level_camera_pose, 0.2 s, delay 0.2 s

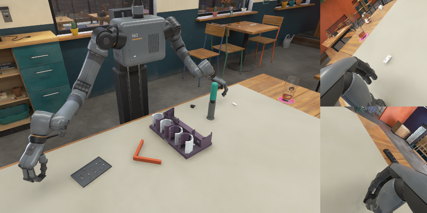R -485 672 600, -1 100 0, -31 -1 -95, 14, tips 16 30 123, 25 60 124, 6 61 125, -14 43 56. L 387 681 1297, 0 100 0, -100 0 -8, 46, tips 17 -15 123, 26 -78 125, 6 -78 125, -13 -40 67. Base. Camera 731, -1 51 86, 100 1 0
R379668400499600500469499405014t500500500i500500500m500500500r500500500 L597670574500600500400500492046t500500500i500500500m500500500r500500500 B500500500

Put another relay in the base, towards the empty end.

R392656397500600500492500400000t501509498i500498499m500495498
